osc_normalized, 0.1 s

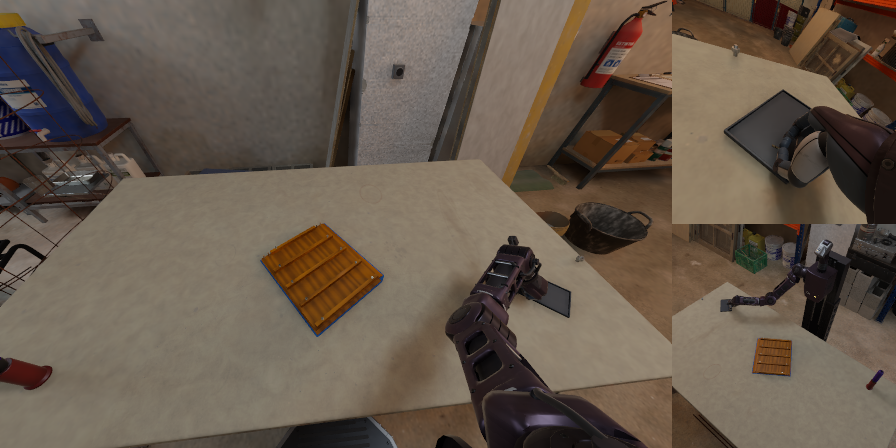R 429 -594 4, 26 -16 -95, -54 -84 -1, 0, tips 14 34 90, 16 45 91, 6 38 54, -9 36 48, -18 35 43. Base. Head -5 45. Camera 132 -11 631, 70 -6 -71, -9 -100 0

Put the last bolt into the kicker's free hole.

[0.000, 0.000, 0.024, 0.000, 0.000, 0.000, 1.00, 0.000, 0.000, 0.000, 0.000, 0.000, 0.000, 0.000, 0.000, 0.000, 0.000, 0.000, 0.000, 0.000, 0.000, 0.000, 0.000, 0.000, 0.000, 0.000, 0.000]
